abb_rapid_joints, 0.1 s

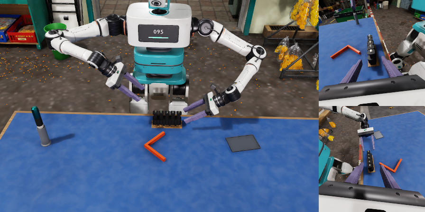R joints 86 61 -87 118 -62 54 -27, 395 -79 223, -1 72 -70, 96 -19 -21, 64. L joints 23 67 -46 107 -59 54 -82, 372 157 73, 2 -84 -55, -100 -2 -1, 76. Torso joints 346. Base. Camera 1529 54 1082, -77 -2 -64, -4 100 1
T_ROB_R: MoveAbsJ [86.0,61.5,-86.7,118.1,-61.8,54.3,-26.8], vmax, fine, tool0;
T_ROB_R: g_MoveTo 63.9;
T_ROB_L: MoveAbsJ [22.8,66.6,-46.2,107.0,-59.1,53.9,-81.5], vmax, fine, tool0;
T_ROB_L: g_MoveTo 75.6;
Set_torso [345.8];
Set_base [0.0,0.0,0.0];

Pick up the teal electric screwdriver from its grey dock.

T_ROB_R: MoveAbsJ [93.6,61.4,-84.4,113.9,-58.2,65.9,-17.7], vmax, fine, tool0;
T_ROB_L: MoveAbsJ [22.8,66.7,-46.2,107.1,-59.2,53.8,-81.5], vmax, fine, tool0;
